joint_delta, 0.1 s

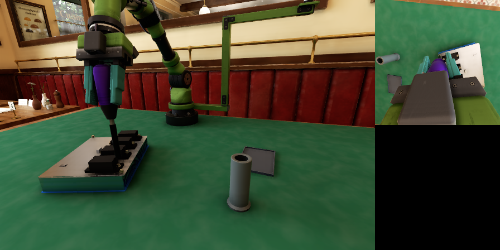R joints 11 34 33 72 -38 67 -13, 563 106 224, 36 11 -93, 29 -96 0, 41. Camera 831 410 283, -86 -40 -31, -40 91 -4

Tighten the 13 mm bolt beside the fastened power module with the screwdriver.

R501501500499500500499460
